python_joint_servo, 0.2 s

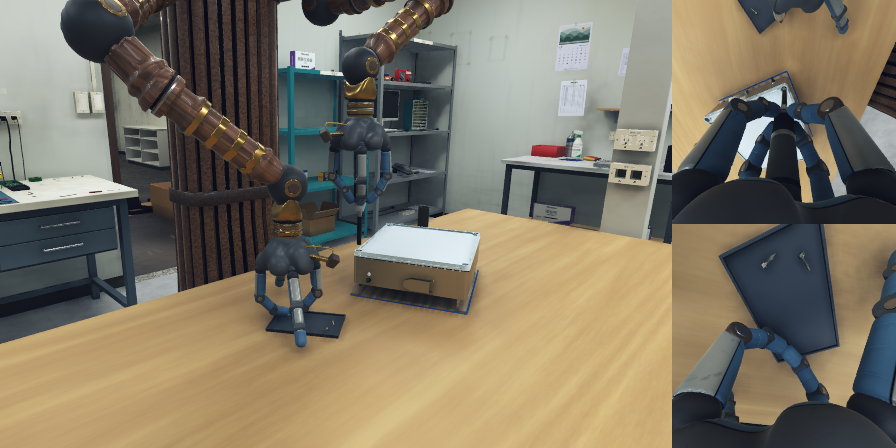R joints 51 69 -135 97 56 -52 -172, 515 -270 764, 0 0 -100, -52 -85 0, 0, tips 0 -8 163, 146 0 158, 0 8 163, -146 0 157. L joints 7 96 -127 105 -95 54 -36, 535 -71 1000, 2 1 -100, -71 -70 -2, 22, tips 0 20 178, 21 0 178, 0 -22 178, -21 0 178. Torso joints 533. Base. Camera 1210 -852 1198, -67 70 -25, 72 69 1
right.servo_j([0.898, 1.201, -2.361, 1.692, 0.980, -0.908, -3.006])
right.gripper.move(0.000)
right.move_thumb(0.000, -0.008, 0.163)
right.move_index(0.146, 0.000, 0.158)
right.move_middle(0.000, 0.008, 0.163)
right.move_ring(-0.146, 0.000, 0.157)
left.servo_j([0.114, 1.680, -2.210, 1.838, -1.662, 0.942, -0.637])
left.gripper.move(0.022)
left.move_thumb(0.000, 0.020, 0.178)
left.move_index(0.021, 0.000, 0.178)
left.move_middle(0.000, -0.022, 0.178)
left.move_ring(-0.021, 0.000, 0.178)
torso.move(0.533)
base.move(0.000, 0.000, 0.000)

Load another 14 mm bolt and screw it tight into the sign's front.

right.servo_j([0.898, 1.200, -2.362, 1.692, 0.979, -0.908, -3.004])
right.move_thumb(0.000, -0.008, 0.161)
right.move_index(0.139, 0.000, 0.163)
right.move_middle(0.000, 0.006, 0.161)
right.move_ring(-0.142, 0.000, 0.161)
left.servo_j([0.115, 1.682, -2.209, 1.839, -1.661, 0.943, -0.638])
left.gripper.move(0.007)
left.move_thumb(0.000, -0.003, 0.163)
left.move_index(-0.014, 0.001, 0.153)
left.move_middle(0.001, 0.012, 0.154)
left.move_ring(0.014, 0.000, 0.154)
